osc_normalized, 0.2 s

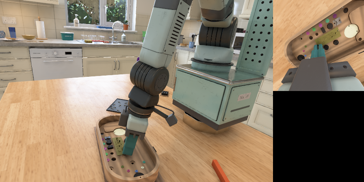R 417 68 44, 16 -9 -98, -49 -87 0, 5. Camera 606 414 370, -47 -81 -35, -87 48 7

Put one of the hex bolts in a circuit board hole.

[-0.003, -0.002, -0.011, -0.022, -0.035, 0.007, 0.90]
